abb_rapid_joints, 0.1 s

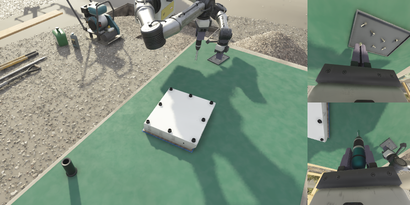R joints 92 60 -76 127 101 -102 -142, 399 -259 314, 0 0 -100, -50 87 0, 31. L joints 62 18 -82 92 64 -89 60, 493 17 47, 1 -3 -100, 21 98 -3, 2. Torso joints 300. Base. Camera 667 -1350 878, -32 63 -70, 89 45 -1
T_ROB_R: MoveAbsJ [91.9,59.7,-75.7,126.9,100.6,-102.3,-141.6], vmax, fine, tool0;
T_ROB_R: g_MoveTo 31.0;
T_ROB_L: MoveAbsJ [62.4,18.4,-81.7,92.5,64.2,-88.5,59.8], vmax, fine, tool0;
T_ROB_L: g_MoveTo 1.8;
Set_torso [300.1];
Set_base [0.0,0.0,0.0];

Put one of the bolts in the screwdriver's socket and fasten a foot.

T_ROB_R: MoveAbsJ [91.9,59.7,-75.7,126.9,100.5,-102.3,-141.6], vmax, fine, tool0;
T_ROB_R: g_MoveTo 0.0;
T_ROB_L: MoveAbsJ [62.1,18.1,-80.0,90.4,68.0,-90.8,65.0], vmax, fine, tool0;
T_ROB_L: g_MoveTo 0.0;
Set_torso [301.2];
